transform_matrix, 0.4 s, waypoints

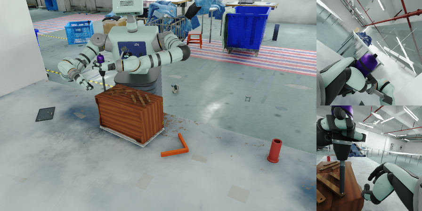R 629 -96 234, 0 69 -72, 92 28 27, 5, tips 15 27 90, 15 52 91, 5 36 62. L 574 -94 356, -33 -94 7, -94 33 3, 0, tips 11 -38 96, 17 -27 98, 5 -37 69. Base. Camera 1683 390 750, -86 -13 -49, -13 99 -4
right matrix: -0.385 0.923 -0.003 0.629 0.664 0.280 0.694 -0.096 0.641 0.265 -0.720 0.234; gripper: 0.005; thumb: 0.015 0.027 0.090; index: 0.015 0.052 0.091; middle: 0.005 0.036 0.062
left matrix: 0.052 -0.944 -0.327 0.574 0.059 0.329 -0.942 -0.094 0.997 0.030 0.072 0.356; gripper: 0.000; thumb: 0.011 -0.038 0.096; index: 0.017 -0.027 0.098; middle: 0.005 -0.037 0.069
base: 0.000 0.000 0.000

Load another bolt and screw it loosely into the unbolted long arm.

right matrix: -0.385 0.923 -0.004 0.629 0.664 0.280 0.693 -0.096 0.641 0.265 -0.720 0.234; index: 0.016 0.051 0.091
left matrix: 0.053 -0.944 -0.326 0.572 0.058 0.329 -0.943 -0.098 0.997 0.031 0.072 0.354; thumb: 0.025 -0.053 0.090; index: 0.021 -0.009 0.083; middle: 0.005 -0.036 0.062
